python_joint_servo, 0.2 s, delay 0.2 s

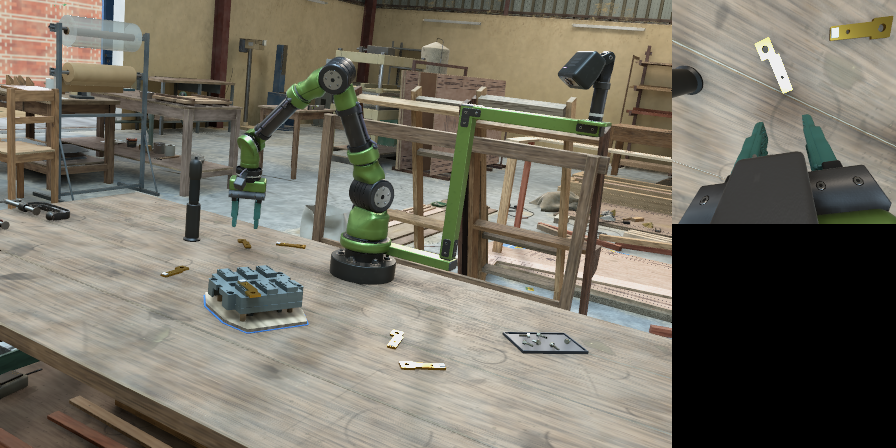R joints 20 22 -56 124 6 50 43, 100 -320 84, -7 -6 -100, -59 81 0, 47. Camera 1481 820 532, -83 -51 -23, -54 83 10
arm.servo_j([0.350, 0.378, -0.977, 2.168, 0.106, 0.875, 0.753])
arm.gripper.move(0.047)

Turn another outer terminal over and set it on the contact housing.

arm.servo_j([0.813, 0.498, -0.788, 2.014, 0.218, 0.947, 0.216])
arm.gripper.move(0.040)
